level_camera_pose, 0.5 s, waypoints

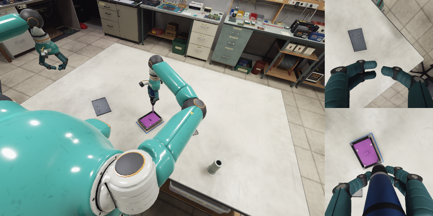R -5 605 618, -2 100 2, -38 -3 92, 27, tips 0 -23 144, 12 21 146, -12 21 146. L -512 478 662, 0 100 0, -96 0 -30, 8, tips 0 13 129, 12 -12 131, -12 -12 131. Base. Camera 1530, 6 74 66, 100 -8 0
R499651405498600502462497592027t500500500i500500500m500500500 L372619415500600500404500470008t500500500i500500500m500500500 B500500500

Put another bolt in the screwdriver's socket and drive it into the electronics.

R499652405498600502462497592012t500531485i500475489m500475489 L372619416500600500404500470008
